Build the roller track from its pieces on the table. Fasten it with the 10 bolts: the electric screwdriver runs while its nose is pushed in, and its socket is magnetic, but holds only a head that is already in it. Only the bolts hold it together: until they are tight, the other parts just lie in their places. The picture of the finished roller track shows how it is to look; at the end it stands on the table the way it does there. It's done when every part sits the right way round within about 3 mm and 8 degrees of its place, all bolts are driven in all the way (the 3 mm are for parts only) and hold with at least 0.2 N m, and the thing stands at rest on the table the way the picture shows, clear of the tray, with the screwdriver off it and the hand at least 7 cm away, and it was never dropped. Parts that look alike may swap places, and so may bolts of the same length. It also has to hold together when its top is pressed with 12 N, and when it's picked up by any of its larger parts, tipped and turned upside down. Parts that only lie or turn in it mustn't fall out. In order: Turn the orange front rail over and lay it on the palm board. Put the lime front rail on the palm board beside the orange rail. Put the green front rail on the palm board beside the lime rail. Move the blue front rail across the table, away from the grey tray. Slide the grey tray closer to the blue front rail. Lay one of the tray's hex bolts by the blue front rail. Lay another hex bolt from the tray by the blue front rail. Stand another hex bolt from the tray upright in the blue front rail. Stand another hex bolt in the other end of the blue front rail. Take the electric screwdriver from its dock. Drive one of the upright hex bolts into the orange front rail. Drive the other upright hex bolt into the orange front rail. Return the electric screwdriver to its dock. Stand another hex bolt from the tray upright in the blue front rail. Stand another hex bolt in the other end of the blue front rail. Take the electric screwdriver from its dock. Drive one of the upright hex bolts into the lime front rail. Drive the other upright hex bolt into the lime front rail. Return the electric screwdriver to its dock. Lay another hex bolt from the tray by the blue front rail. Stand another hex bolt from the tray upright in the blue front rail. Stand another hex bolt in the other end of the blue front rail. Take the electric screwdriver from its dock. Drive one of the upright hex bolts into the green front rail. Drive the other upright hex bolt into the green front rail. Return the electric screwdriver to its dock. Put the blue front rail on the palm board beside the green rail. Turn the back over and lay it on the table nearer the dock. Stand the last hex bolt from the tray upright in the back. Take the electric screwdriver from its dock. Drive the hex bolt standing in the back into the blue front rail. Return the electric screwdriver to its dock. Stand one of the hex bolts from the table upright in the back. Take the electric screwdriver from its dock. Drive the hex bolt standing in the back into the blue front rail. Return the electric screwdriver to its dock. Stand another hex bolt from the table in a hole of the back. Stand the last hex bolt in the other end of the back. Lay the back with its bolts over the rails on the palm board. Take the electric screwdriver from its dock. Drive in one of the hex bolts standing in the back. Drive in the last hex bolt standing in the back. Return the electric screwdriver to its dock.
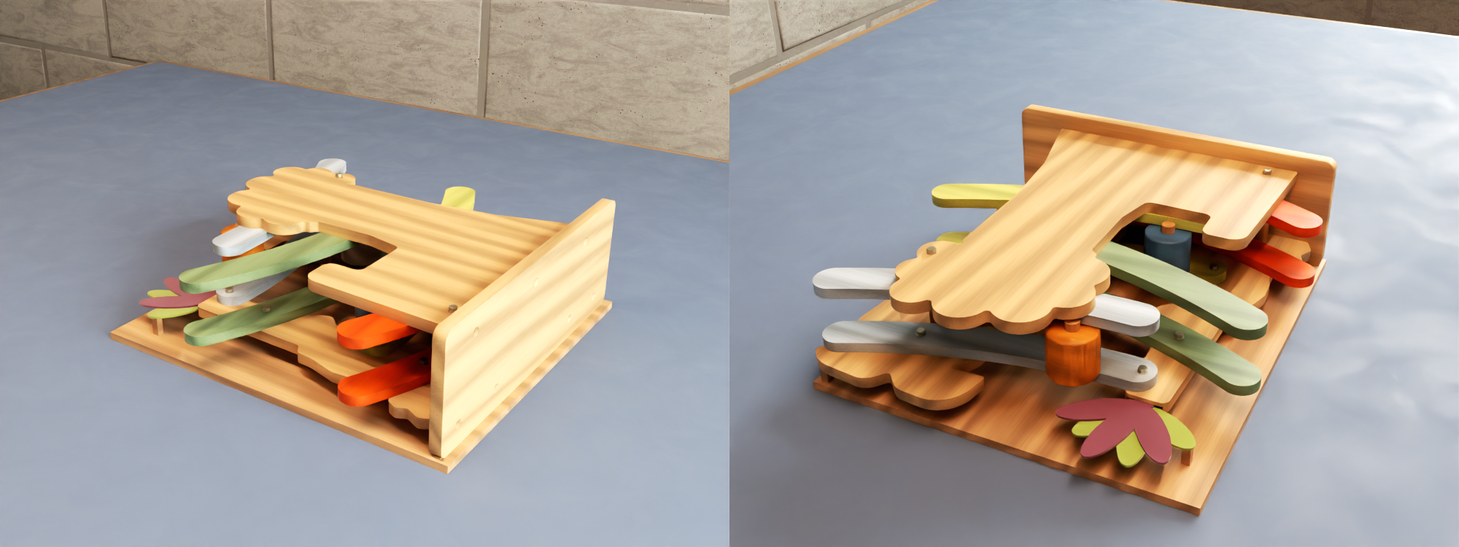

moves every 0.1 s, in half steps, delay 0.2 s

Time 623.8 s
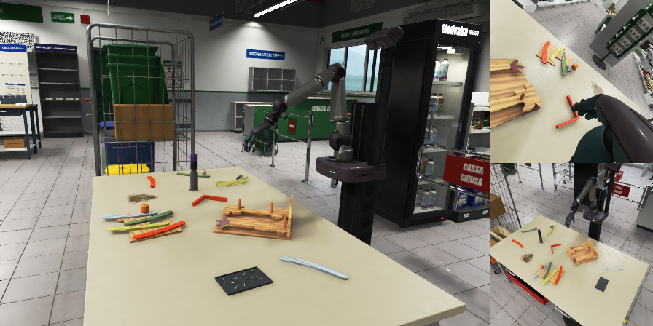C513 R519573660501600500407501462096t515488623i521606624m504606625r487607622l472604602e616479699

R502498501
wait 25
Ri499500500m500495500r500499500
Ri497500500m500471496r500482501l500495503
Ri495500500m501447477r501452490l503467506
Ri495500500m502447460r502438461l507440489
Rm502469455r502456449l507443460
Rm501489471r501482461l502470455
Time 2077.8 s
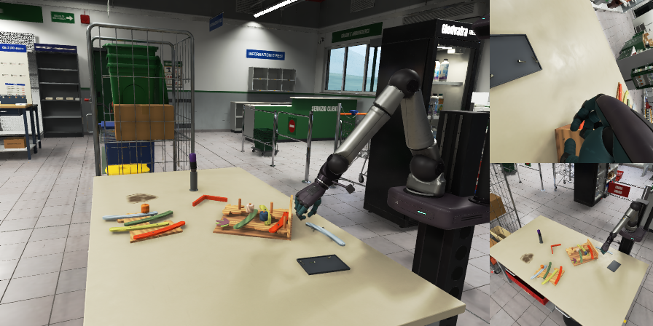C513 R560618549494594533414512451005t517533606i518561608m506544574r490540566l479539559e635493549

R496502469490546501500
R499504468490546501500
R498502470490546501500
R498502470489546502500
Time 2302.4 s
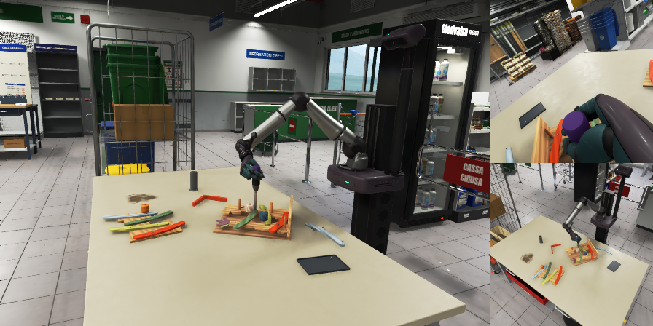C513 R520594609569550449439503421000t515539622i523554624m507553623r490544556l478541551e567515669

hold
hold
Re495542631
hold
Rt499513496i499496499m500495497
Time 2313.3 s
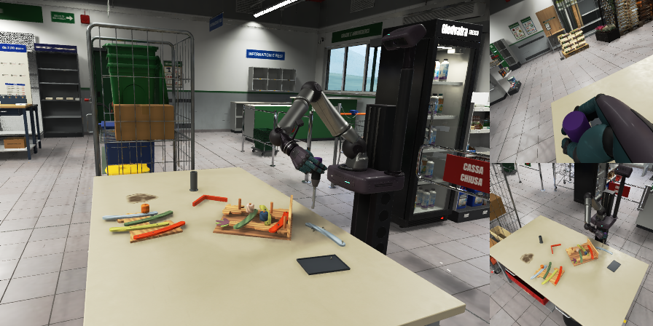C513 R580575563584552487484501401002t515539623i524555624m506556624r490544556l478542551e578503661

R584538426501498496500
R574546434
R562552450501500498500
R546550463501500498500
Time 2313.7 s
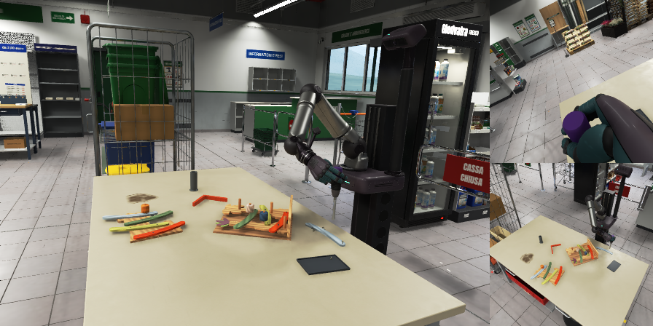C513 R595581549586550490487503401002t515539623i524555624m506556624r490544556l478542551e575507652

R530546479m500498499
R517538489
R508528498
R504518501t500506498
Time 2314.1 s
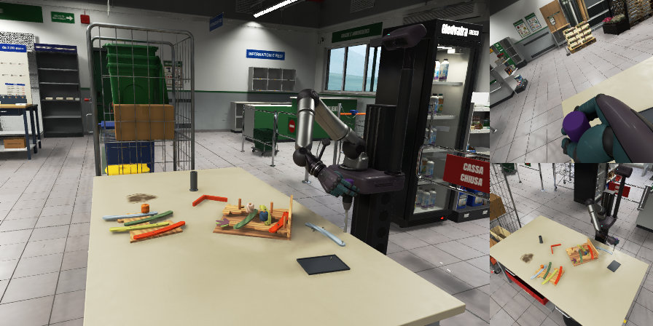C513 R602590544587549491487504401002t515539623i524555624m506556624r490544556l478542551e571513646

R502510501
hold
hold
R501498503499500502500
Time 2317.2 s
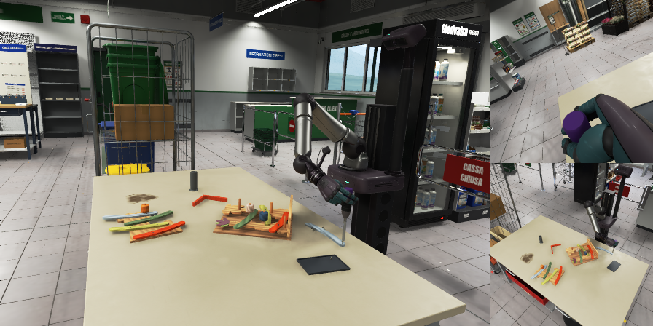C513 R601597545585551490487502401002t515539623i524555624m506556624r490544556l478542551e568516646

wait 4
R501498503499502502500
hold
R499500504
R499502504
R501504503
R500504507497500501500
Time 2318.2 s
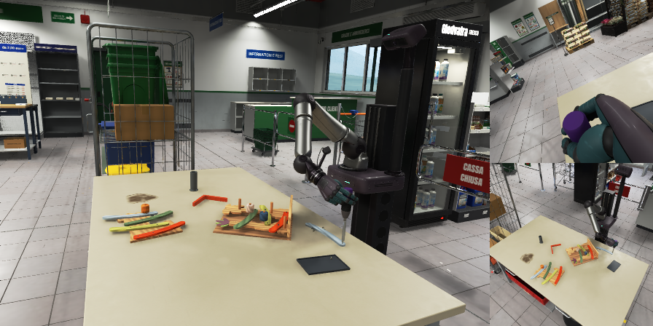C513 R601597545585551489486502401002t515539623i524555624m506556624r490544556l478542551e568516646

R501504517492500502500
R501504527486500503500e485512526
R502508530483500503500
R503510524487500501500i499496499
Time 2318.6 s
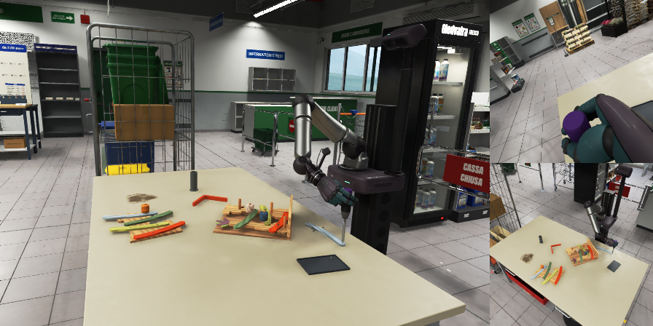C513 R601598547585552488486499401002t516539623i524555624m506556624r490544556l478542551e567518649

R503512514
hold
hold
Ri499497499
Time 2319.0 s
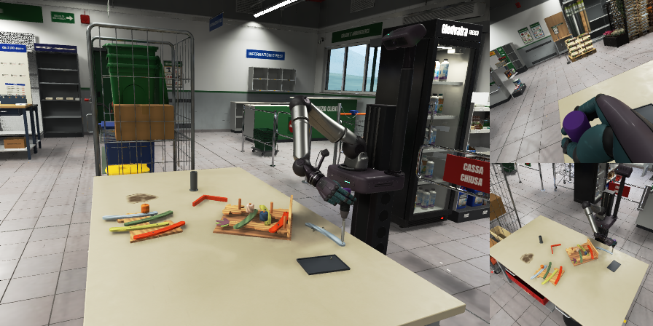C513 R601599550584551484486492401001t516539623i524555624m506555624r490544556l478541551e564520652

hold
R501500503
R502496504
R502490504
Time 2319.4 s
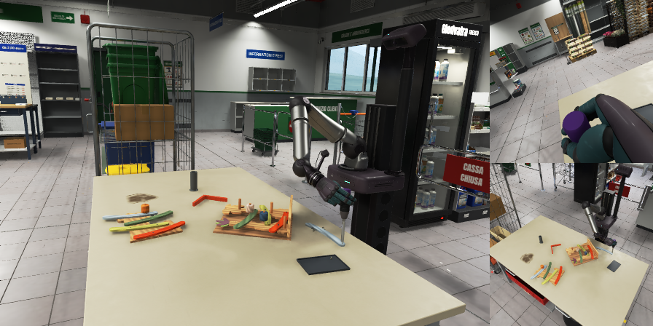C513 R601599550584552484486492401002t516539623i523555624m506556624r490544556l478541551e564520652

R503484502
R503478502
R504472505
R503468507
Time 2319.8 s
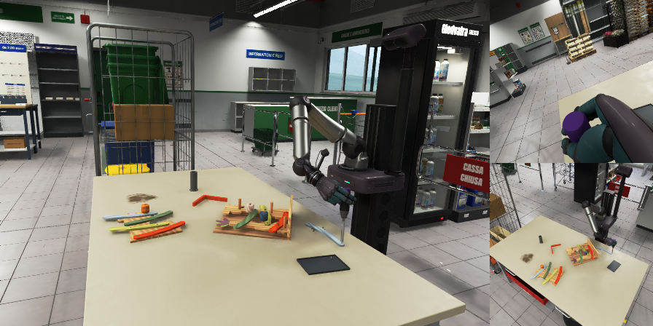C513 R601598550584551484486493401002t515539623i523555624m506556624r490544556l478542551e565518653

R504468505
R503466502
R506468499m499498499
R506474499
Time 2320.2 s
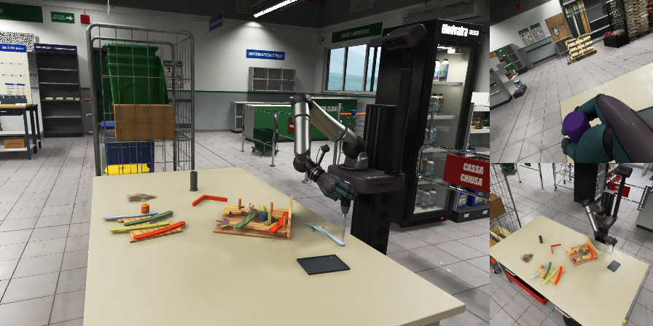C513 R602593551584551484486493401002t515539623i523555624m506556624r490544556l478542551e568515654

R503482499
Rm500498499
R501496503
hold
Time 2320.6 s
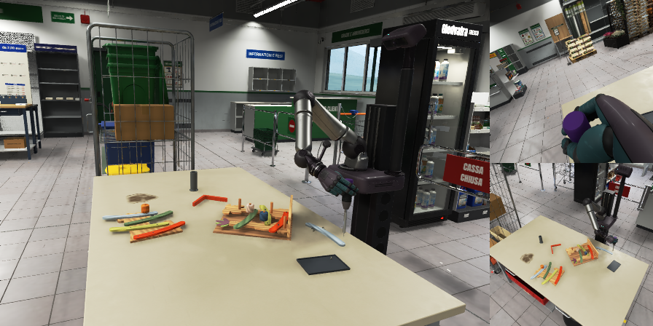C513 R602589550584551484486493401002t515539623i523555624m505556624r490544556l478542551e569513654

hold
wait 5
Rt499506499
R501496503499500502500
hold
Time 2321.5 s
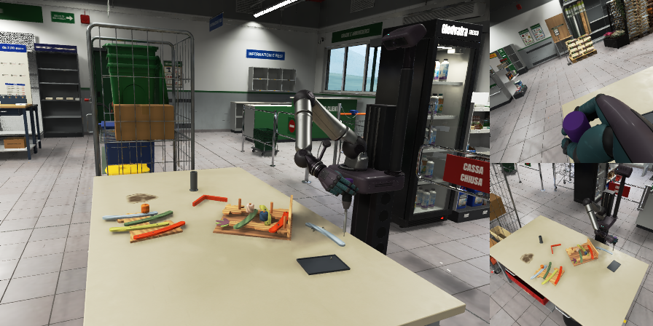C513 R602589550585551484486493401002t515539623i523555624m506556624r490544556l478541551e569513654

Rt500507498
hold
R501498503
hold
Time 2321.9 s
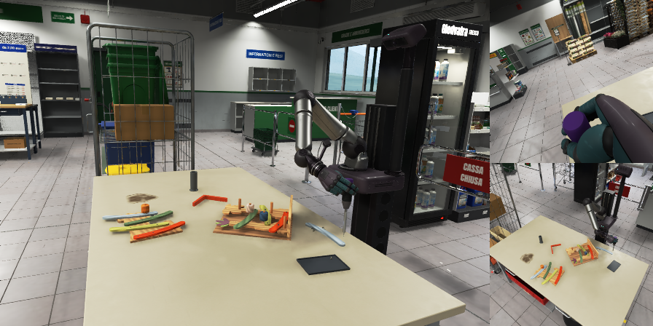C513 R602589550584551484486492401003t515538624i523555624m506556624r490544556l478542551e569513654

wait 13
Rt499507498
hold
hold
hold
hold
hold
hold
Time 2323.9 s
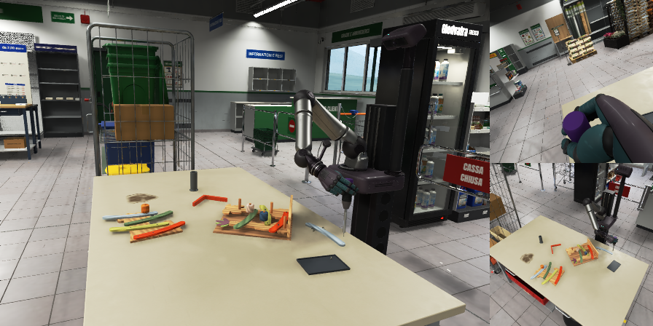C513 R602589550584551484486492401002t515538623i523555624m506556624r490544556l478542551e569513654

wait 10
Rt499508497
hold
hold
Ri500497499
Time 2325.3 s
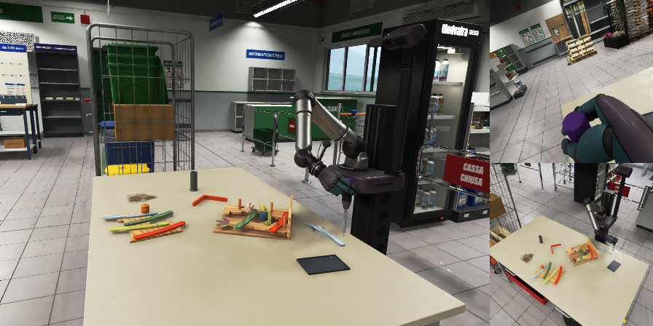C513 R602589550584551484486492401002t515538623i523555624m506556624r490544556l478542551e569513654

Rt499507498
hold
hold
hold
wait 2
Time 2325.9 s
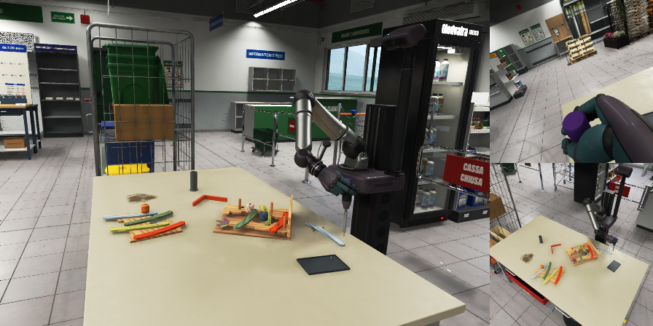C513 R602589550584551484486492401002t515538623i524555624m506556624r490544556l478542551e569513654

Rt500507498
hold
hold
hold
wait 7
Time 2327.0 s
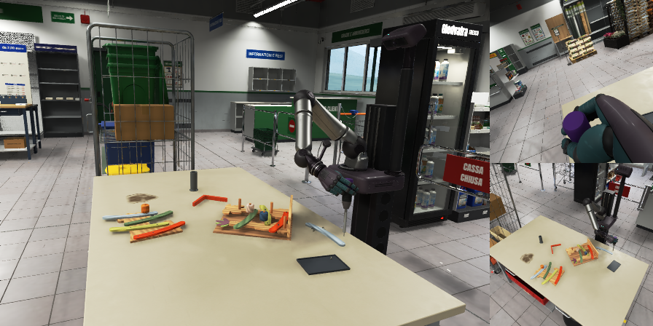C513 R602589550584551484486492401002t515538623i524555624m506556624r490544556l478542551e569513654

hold
hold
hold
hold
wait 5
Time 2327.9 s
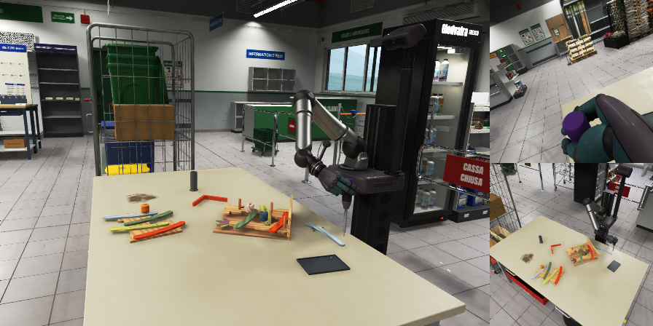C513 R602589550584551484486492401002t515538623i524555624m506556624r490544556l478542551e569513654

hold
hold
hold
hold
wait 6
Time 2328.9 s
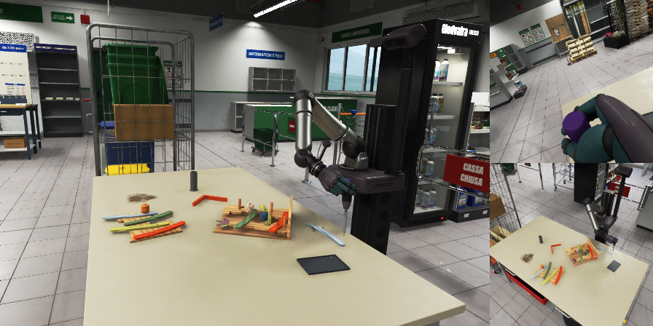C513 R602589550584551484486492401002t515538623i524555624m506556624r490544556l478542551e569513654

R498492503
R492486504499502502500
R478470505498506503500
R463456505495510504500
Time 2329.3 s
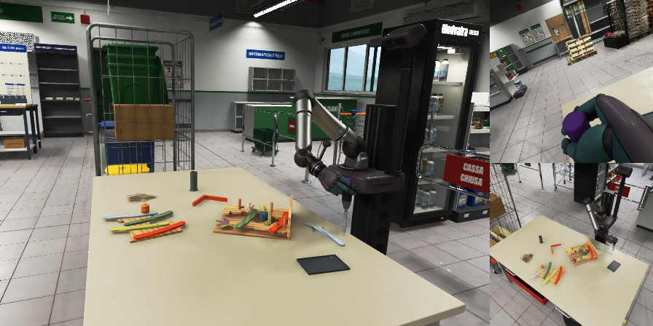C513 R602589550584551484486492401002t515538623i524555624m506556624r490544556l478542551e570512655

R442442505494516506500
R422434506492522509500
R404436508490528508500
R392442511490532508500
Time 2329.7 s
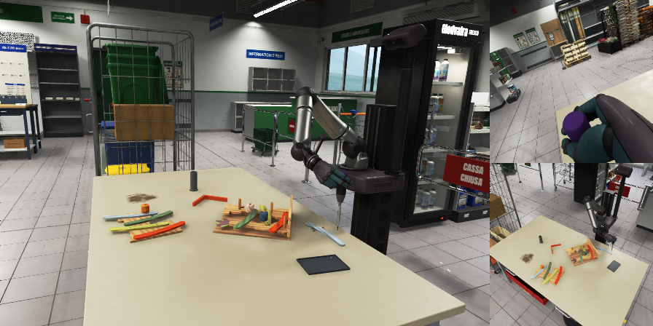C513 R593580550581553475478489403002t515538623i524555624m506556624r490544556l478542551e573508660

R385454515492534504500
R380462519493534503500
R378472522493536500500e503500528
R374480525494536498500
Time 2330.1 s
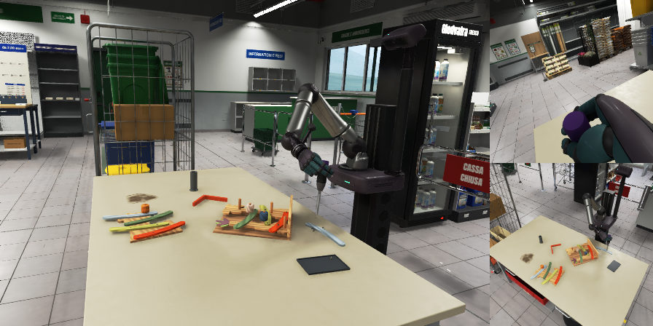C513 R576573551573555460462484409002t515538623i524555624m506556624r490544556l478542551e576505666

R377488527497536498500
R380494529499536494500
R384500531500536493500
R380504536503538492500
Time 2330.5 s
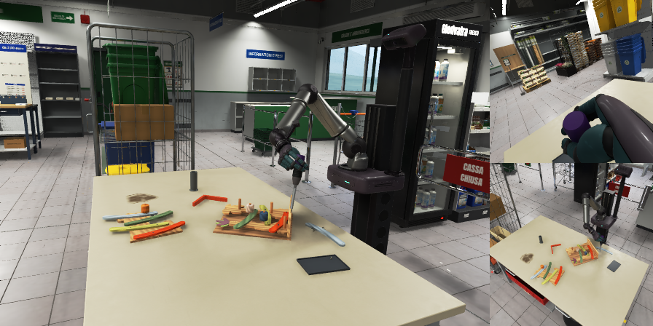C513 R554570555564552444444482419002t515538623i524555624m506556624r490544556l478542551e576505670

R379506538504538491500
R380510541507538490500
R387516538508538488500t501507498
R395524539509540487500
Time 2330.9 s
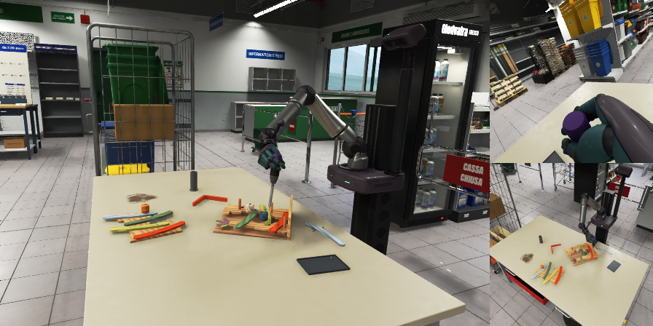C513 R530571561551550430425488436002t515538623i524555624m506556624r490544556l478542551e574508673

R406534537510538488500
R416540536510534488500
R434544528508528491500t500507498
R454546520507520493500
